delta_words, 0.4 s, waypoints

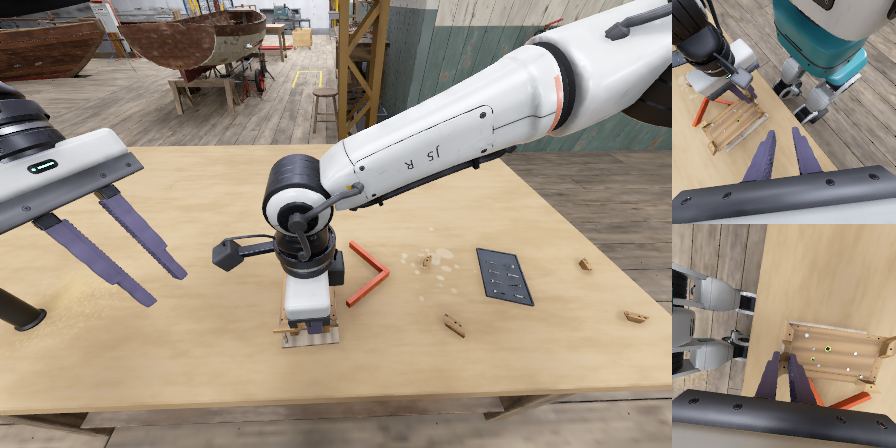R -36 394 185, -1 100 0, -9 0 100, 16. L -216 253 165, 37 91 -20, -47 0 -88, 30. Base. Camera 1252, 0 68 73, 100 0 0

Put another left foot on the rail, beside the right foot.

R right 2 down 1 close 6 L right 0 tipaway 0 B500500500
